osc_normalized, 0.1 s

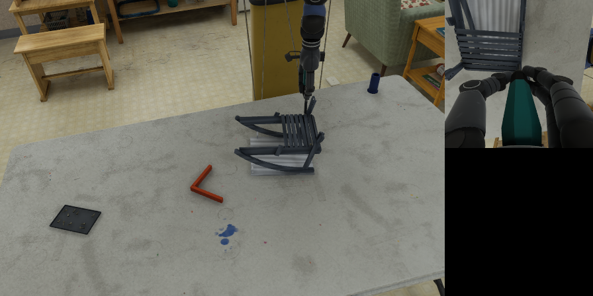R 761 -210 239, -1 0 -100, -96 27 1, 18, tips 0 -24 176, 15 16 177, -15 18 177. Base. Camera 1867 -725 1038, -74 12 -66, 22 97 -7

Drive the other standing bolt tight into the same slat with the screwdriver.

[-0.002, -0.003, -0.002, 0.000, 0.000, 0.000, 0.96, 0.000, 0.000, 0.000, 0.000, 0.000, 0.000, 0.000, 0.000, 0.000, 0.000, 0.000, 0.000]
